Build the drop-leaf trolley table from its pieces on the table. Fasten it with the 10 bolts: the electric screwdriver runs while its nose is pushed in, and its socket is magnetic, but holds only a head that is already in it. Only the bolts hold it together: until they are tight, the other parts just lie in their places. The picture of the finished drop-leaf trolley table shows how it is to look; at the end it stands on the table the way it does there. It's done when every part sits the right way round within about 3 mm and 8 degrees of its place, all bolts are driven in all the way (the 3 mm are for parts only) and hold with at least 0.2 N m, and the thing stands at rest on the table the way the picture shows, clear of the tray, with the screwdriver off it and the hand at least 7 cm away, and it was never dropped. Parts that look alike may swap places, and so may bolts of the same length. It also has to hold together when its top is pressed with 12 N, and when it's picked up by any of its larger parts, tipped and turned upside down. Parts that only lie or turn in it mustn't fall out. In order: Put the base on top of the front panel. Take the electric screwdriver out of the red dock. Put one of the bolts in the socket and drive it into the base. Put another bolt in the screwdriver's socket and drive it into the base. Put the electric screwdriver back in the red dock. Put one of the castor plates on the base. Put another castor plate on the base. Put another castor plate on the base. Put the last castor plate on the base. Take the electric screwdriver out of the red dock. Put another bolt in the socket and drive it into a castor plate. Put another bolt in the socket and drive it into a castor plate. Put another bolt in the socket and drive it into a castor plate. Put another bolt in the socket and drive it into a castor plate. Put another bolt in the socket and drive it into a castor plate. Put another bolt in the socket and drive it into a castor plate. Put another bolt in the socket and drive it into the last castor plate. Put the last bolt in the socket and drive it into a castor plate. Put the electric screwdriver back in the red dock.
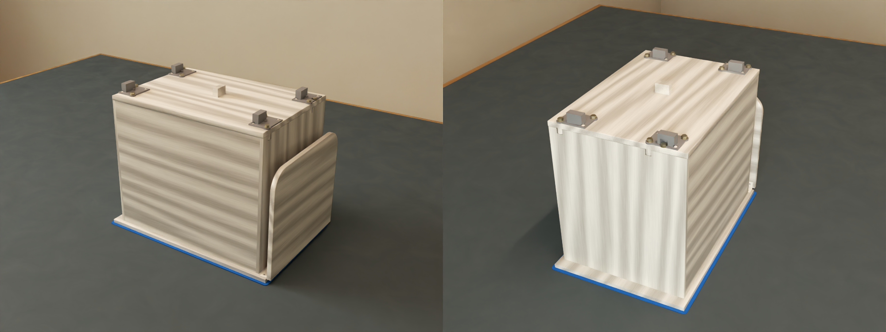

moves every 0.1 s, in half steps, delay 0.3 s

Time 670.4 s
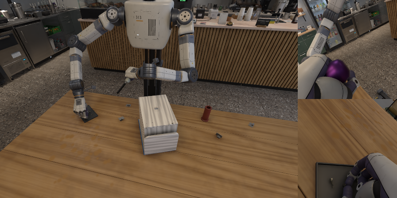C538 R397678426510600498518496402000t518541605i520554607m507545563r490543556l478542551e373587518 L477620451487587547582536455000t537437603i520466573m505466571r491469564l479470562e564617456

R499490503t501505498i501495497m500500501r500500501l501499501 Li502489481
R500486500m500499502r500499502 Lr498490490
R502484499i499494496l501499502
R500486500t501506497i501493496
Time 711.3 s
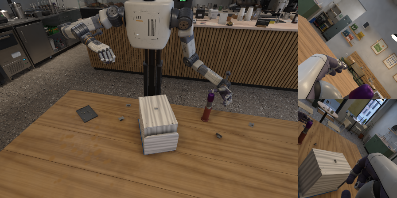C538 R450587435529594481579466449004t518533606i518561608m507543574r490540566l479540559e364564516 L604633425411491456455510589096t515512623i521395625m504394625r488393622l472396602e585619526

B500531500
B500544500
B500553500
B501558500
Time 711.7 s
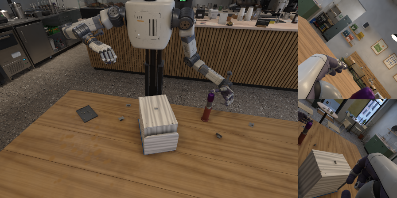C538 R455587433529594481578465449004t518533606i518561608m507543574r490540566l479540559e371564515 L610633423411491456455510589096t515512623i521395625m504394625r488393622l472396602e592619525

B501559500
B500557500
B500551501
B500542501
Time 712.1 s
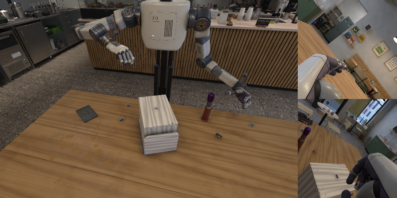C538 R481587427529594481579466449004t518533606i518561608m507543574r490540566l479540559e395564509 L635633417411491456455510589096t515512623i521395625m504394625r488393622l472396602e616619519

B500531500
B500517500
hold
hold
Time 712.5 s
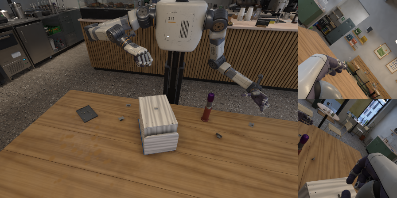C538 R501586423528594481579466449004t518533606i518561608m507543574r490540566l479540559e414564504 L655634413411490456455510589096t515512623i521395625m504394625r488393622l472396602e635619515

hold
hold
hold
hold
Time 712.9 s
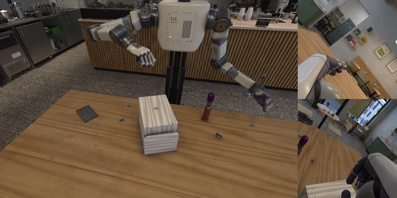C538 R500587423529594481579466449004t518533606i518561608m507543574r490540566l479540559e415564504 L654633413411491456455510589096t515512623i521395625m504394625r488393622l472396602e636619514

hold
hold
hold
hold
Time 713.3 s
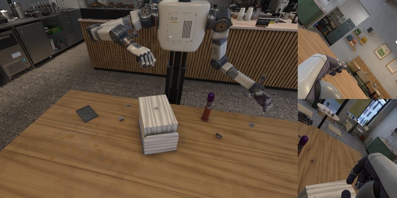C538 R501587423529594481579466449004t518533606i518561608m507543574r490540566l479540559e415564504 L655633413411491455455510589096t515512623i521395625m504394625r488393622l472396602e636619514

hold
Rt500499500i500501500
R491508499501496502500t499488501i498513500
R478520499499490503500t497484501i498517500
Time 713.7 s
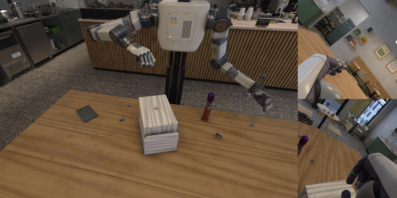C538 R501587423529594481579466449004t518533606i518561608m507543574r490540566l479540559e415564504 L655633413411491455455510589096t515512623i521395625m504394625r488393622l472396602e636619514

R461538495501482506500t498486500
R445552493501474508500
R435566491500468511500
R430576489501464513500
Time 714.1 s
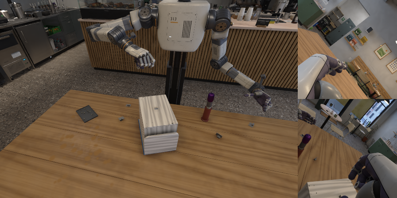C538 R497590422528595483583467454026t515519607i516576608m507543574r490540566l479540559e415564505 L655633413411491455455510589096t515512623i521395625m504394625r488393622l472396602e636619514

R431582490499462513500
R436586493499460513500
R443590494499460513500
R449592493502460514500
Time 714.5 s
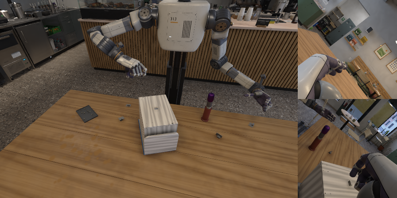C538 R483605421524597490593474475029t516517607i516578608m507543574r490540566l479540559e417569503 L655633413411491455455510589096t515512623i521395625m504394625r488393622l472396602e636619514

R453594492502462514500
R453594492500462515500e522526454
R455596491500462515500
R457598492500462515500
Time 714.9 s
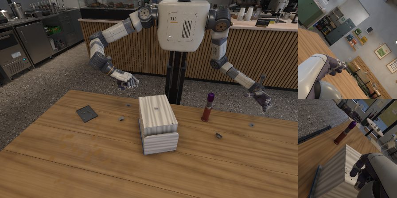C538 R472623420517598495598483502029t516517607i516578608m507543574r490540566l479540559e421577496 L655633413411491455455510589096t515512623i521395625m504394625r488393622l472396602e636619514

R463604494499462513500
R465604495499462513500
R472598497499464513500
R477588497501468513500
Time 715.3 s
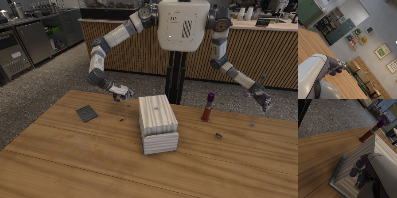C538 R463644418509600499596492528029t516517607i516578608m507543574r490540566l479540559e427583487 L655633413411491455455510589096t515512623i521395625m504394625r488393622l472396602e636619514

R484570498500474511500
R490552498499482509500
R496530500498490505500
R498514501499496503500
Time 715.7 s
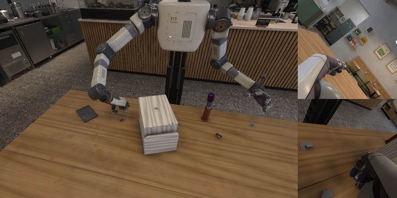C538 R458662418502600500587498548029t516517607i516578608m507543574r490540566l479540559e434589478 L655633413411491455455510589096t515512623i521395625m504394625r488393622l472396602e636619514

hold
R500500500
hold
hold
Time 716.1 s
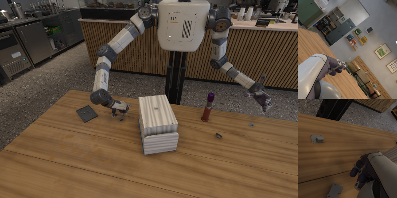C538 R457666418499600500585501553029t516517607i516578608m507543574r490540566l479540559e436590476 L655633413411491455455510589096t515512623i521395625m504394625r488393622l472396602e636619514

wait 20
R500510500
R497524499501500497500
R498534501
R498534501
R498530501500502500500
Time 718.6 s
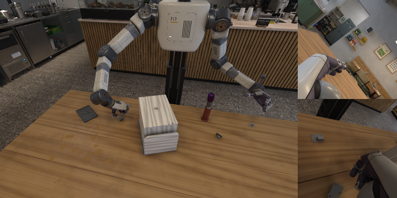C538 R457668418500600500585500552029t516517607i516578608m507543574r490540566l479540559e437591476 L655633413411491455455510589096t515512623i521395625m504394625r488393622l472396602e636619514

R498524501
R500520500
R500518500
R500512500
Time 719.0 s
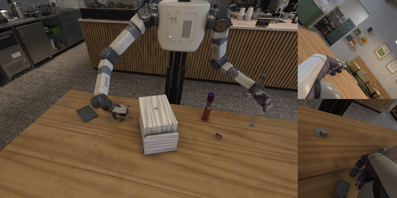C538 R456674418501600500586499552029t516517607i516578608m507543574r490540566l479540559e439593474 L655633413411491455455510589096t515512623i521395625m504394625r488393622l472396602e636619514

hold
hold
Rt501502500
Rt500503500i500498500m500500499r500500499
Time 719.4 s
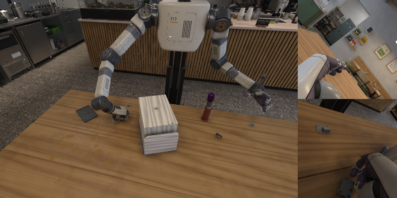C538 R457676418501600500586499552029t516517607i516578608m507543574r490540566l479540559e441594473 L655633413411491455455510589096t515512623i521395625m504394625r488393622l472396602e636619514

Rt501506499i501495499m500500497r500500497l500500498
Rt501509498i502491497
Rt501506498i501494498m500500497r500500497l501500497
Rt501506499i501495499m500500497r500500497
Rt500504499i500496499m500500497l501501498
Rt500505499i500495499m500500497r500500497l500500498
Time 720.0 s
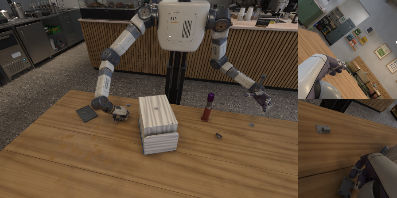C538 R457676418501600500586499552018t517524606i517571606m507543572r490540564l479540557e441594473 L655633413411491455455510589096t515512623i521395625m504394625r488393622l472396602e636619514

Rt500506499i500494499m500500497l500500498
Ri501493499m500500497r500501497l500500498
Rt501507498m500500497r500501497l500501498
Rt501508498i501493498m500500497l500501498
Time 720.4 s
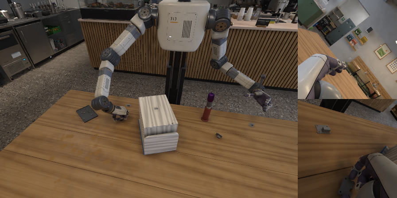C538 R457676418501600500586499552017t517525606i517570606m507544568r490540560l479540555e441594473 L655633413411491455455510589096t515512623i521395625m504394625r488393622l472396602e636619514

Rm500501498r500501498l500501498
Rm500501498
Rt500508497m500501499r500501499l500501499
Rr499501499
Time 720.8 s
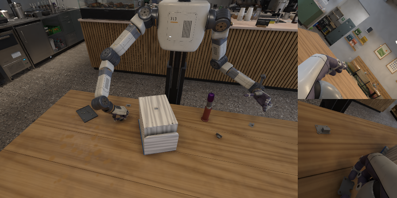C538 R457676418501600500586499552016t517525606i517570607m507544564r490541557l479541552e441594473 L655633413411491455455510589096t515512623i521395625m504394625r488393622l472396602e636619514

hold
Ri501492497r500501499
R500496500
R500484500r500501500e488488503
R500468500
R500452500
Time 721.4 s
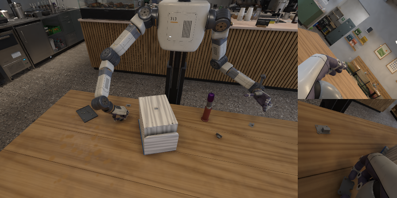C538 R457676418501600500586499552017t517525606i517570607m507545563r490542556l478542551e441594474 L655633413411491455455510589096t515512623i521395625m504394625r488393622l472396602e636619514

R500448500
R499454498
R500470500
R500486500
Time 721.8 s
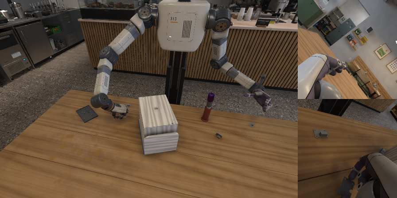C538 R457669418500600500586500552017t517525607i517570607m507545563r490543556l478542551e436590476 L655633413411491455455510589096t515512623i521395625m504394625r488393622l472396602e636619514

R500496500
hold
hold
hold
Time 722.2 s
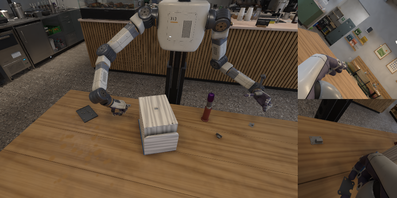C538 R457664418500600500586499552017t517525607i517570607m507545563r490543556l478542551e435589477 L655633413411491455455510589096t515512623i521395625m504394625r488393622l472396602e636619514

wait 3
Li499499500m500513500r500505501
Li497499499m500540490r500529499l501515506
Rt499508497 Li496499499m501557467r501560477l505546502
Li496499499m502546452r502559451l507563478
Lm502522460r502533450l506548454
Lr501508469l502519459
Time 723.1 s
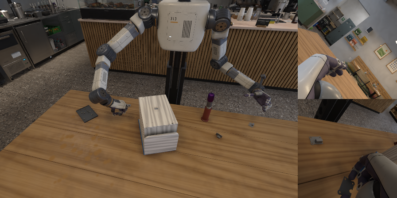C538 R457664418501600500586499552017t517525607i517570607m507545563r490543556l478542551e435589477 L655633413411491455455510589088t515512623i519395624m504422621r488412623l472404606e636619514

Rt501508497 Ll500501477
Ll501500495
Lr500500498l501500498
Ll501500498
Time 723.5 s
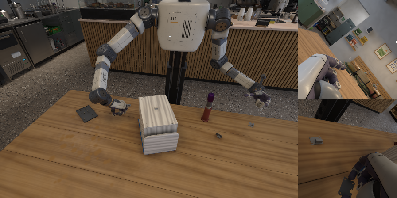C538 R457664418501600500586499552017t516525606i517570607m507545563r490543556l478542551e435589477 L655633413411491455455510589072t515512623i516394623m506456575r490460570l478462564e636619514

Lr500500498
Lr500500498
hold
hold
hold
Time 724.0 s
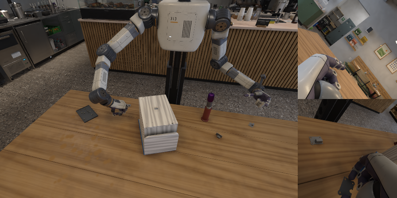C538 R457664418501600500586499552017t516525607i517570607m507545563r490543556l478542551e435589477 L655633413411491455455510589072t515512623i516394623m506456575r490460567l479461560e636619514

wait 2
R503496501497498499500 L497498499t500488501i500515502
R508484508493496499500 L490492496501504497500t500484501i500519502
R516470513487494499500 L477486492502510495500t500485501
R526452519478492500500 L467478488504514494500t499488500i499513500
R534438524471488499500 L456474484506516493500t499487500i499512500
R545428529467486499500 L450470480507520491500t500487500i500512500
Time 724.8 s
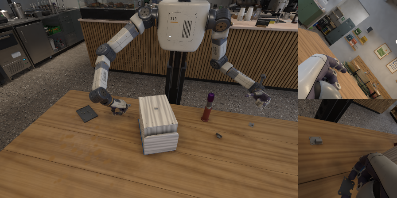C538 R458662419501600497585501553017t516525607i517570607m507545563r490543556l478542551e432588480 L654632412410492457456510589051t516499624i516410625m506456575r490460566l479461560e637619515

R550424526465486500500e461460560 L444466476506522489500t500489500i500512500
R552426526465484500500 L439462474508524488500t500491500i500512500
R552428521464484498500 L436460473508524488500t500491500i500511500
R555430516464484498500 L434460472508524488500t500491500i500506500
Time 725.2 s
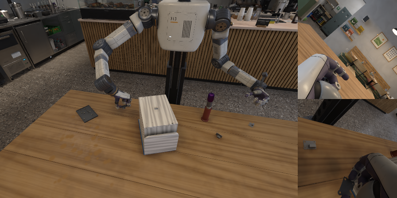C538 R465649423502597477580512559017t516525607i517570607m507545563r490543556l478542551e424581493 L645627410405498468468509594030t515485625i515424625m506456574r490460566l479461560e641617515

R555432511464484498500 L434460474507524486500t501496499i501506499
R555436507464484498500t501504499i500497500 L434460474507526486500t502483495i503519494m500500497r500499498l500499498e553480471
R554440503462484499500t501503500 L434460472508526488500t503473490i505529488r500500497l501500497
R483520496511506500500i500498501 L521514508498492505500t503473489i505526487m500500497l501500497
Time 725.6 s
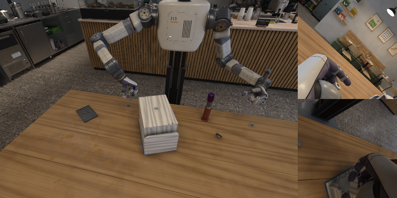C538 R476634426505589454573528562007t517532604i518563604m507545563r490543556l478542551e419575501 L632620405401508485485506599013t515474625i515435626m506456574r490460566l479461560e649614512

Rt501503500i501497500 Lt502481492i503515492m500500497r500500497l501500497
Rt501504500i501496500 L533524516m500500497r500500497
Rt500504499i500496499 Lt502481492i503514492m500500497r500500497l500500498
Rt500504499i500496500 Lt503480492m500500497r500500497l500500498
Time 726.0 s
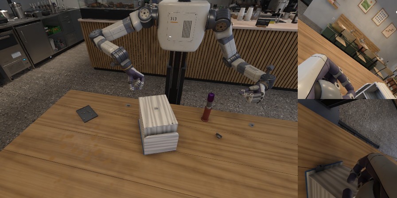C538 R479631426506585448572532562002t518536604i518561605m507545563r490543556l478542551e419575501 L628618403401510490490504599000t516461621i518452621m506456571r490460564l479461557e650614511

Rt500504499i500497500 Lt499510504i497486505m500502504r500499504l500500504
Ri500497500 Li498486504
R498500501t500503500i500497500
Rt500503499i500496499 Lt500505501m500499502r500500502l500500502
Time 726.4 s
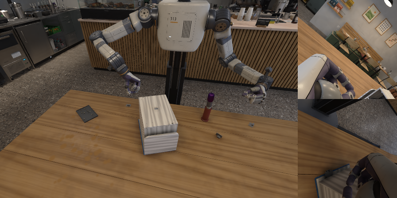C538 R478632426507586450573530562000t518540603i519556605m507545563r490543556l478542551e419575501 L629618404401509488489505599000t516460621i517450621m507456568r490461560l479461554e650614511

Rt500504499i501496499
Ri501496499 Lm500499501
Rt500505498
Ri500495498
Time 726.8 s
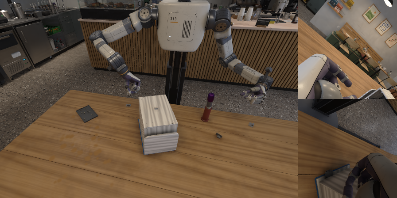C538 R478632426507586450573530562000t518542604i519554606m507545563r490543556l478542551e419575501 L629618404401509488488505599008t515470624i516437625m507457573r490460566l479461559e650614511

Ri500495498
Rt501505498
hold
Rt501506497i501494497
Rt501506497
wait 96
L500498500
L500486500
L498468501
L499446503
L501430502
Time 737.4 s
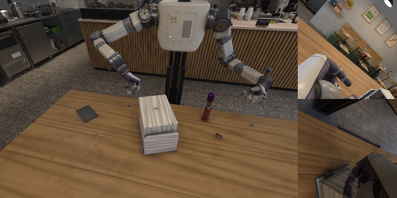C538 R478632426506586450573530562000t518542605i519554607m507545563r490543556l478542551e419575501 L629618404401509488488505599008t515470624i516437625m507457574r490460566l479461559e650613511

L501424502
L500430500
L499444498
L499458498
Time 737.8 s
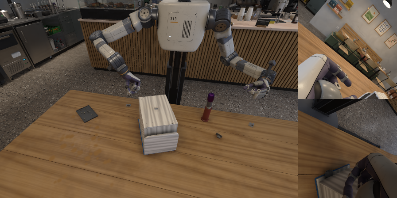C538 R478632426507586450573530562000t518542605i519554607m507545563r490543556l478542551e419575501 L629605404401510488489505599008t515470624i516437625m507457574r490460566l479461559e654610513

L500476500
hold
hold
hold
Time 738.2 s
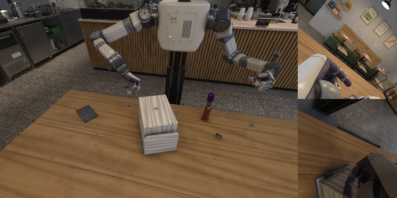C538 R478632426506586450573530562000t518542605i519554607m507545563r490543556l478542551e419575501 L629596404401510488489505599008t515470624i516437625m507457574r490460566l479461559e657608513

hold
B500499500
B500495500
B500488500
B500480500
B500474500
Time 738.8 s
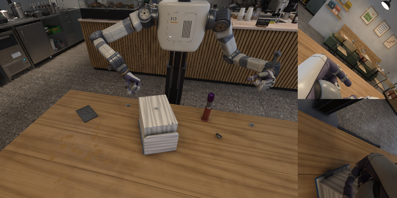C538 R478632426506586450573530562000t518542605i519554607m507545563r490543556l478542551e418575502 L629596404401509488488505599008t515470624i516437625m507457574r490460566l479461559e656608513

B500467500
B500461500
B499455500
B499450500
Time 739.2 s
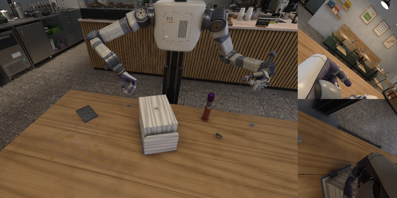C538 R469632428506586450573530562000t518542605i519554607m507545563r490543556l478542551e408575504 L620596406401509488489505599008t515470624i516437625m507457574r490460566l479461559e646608515

B500445500
B500441500
B499438500
B499434500
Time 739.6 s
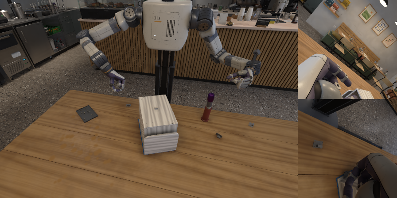C538 R449632433506586450572530562000t518542605i519554607m507545563r490543556l478542551e386575509 L600596411401509488488505599008t515470624i516437625m507457574r490460566l479461559e624608521

B500432500
B499430500
B499429500
B500429500
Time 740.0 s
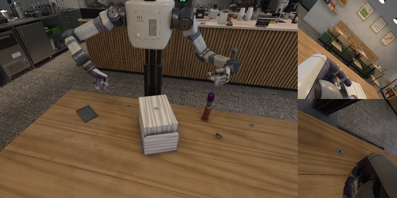C538 R421632439506586450573530562000t518542605i519554607m507545563r490543556l478542551e358575516 L572596418401509488488505599008t515470624i516437625m507457574r490460566l479461559e596608527

B499429500
B499432500
B500432500
B500435500
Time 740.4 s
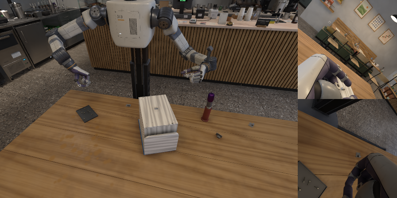C538 R390632447507586450573530562000t518542605i519554607m507545563r490543556l478542551e328575523 L541596425401509488488505599008t515470624i516437625m507457574r490460566l479461559e566608535

B499439500
B499442500
B500447500
B500452500
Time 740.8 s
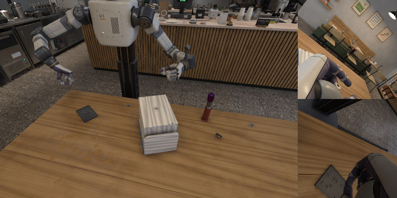C538 R361632453507586450573530562000t518542605i519554607m507545563r490543556l478542551e300575530 L512596431401510488488505599008t515470624i516437625m507457574r490460566l479461559e538608541

B499458500
B499464500
B500470500
B500476500
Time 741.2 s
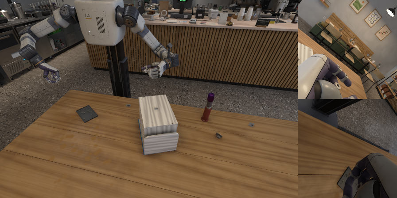C538 R339632459507586450573530562000t518542605i519554607m507545563r490543556l478542551e278575535 L490596437401510488488505599008t515470624i516437625m507457574r490460566l479461559e516608546

B500483500
B500490500
hold
hold
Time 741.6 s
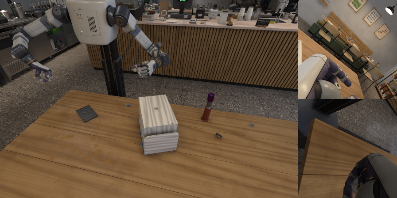C538 R327632462507586450573530562000t518542605i519554607m507545563r490543556l478542551e268575537 L478596440401510488488505599008t515470624i516437625m507457574r490460566l479461559e506608549

hold
hold
hold
hold
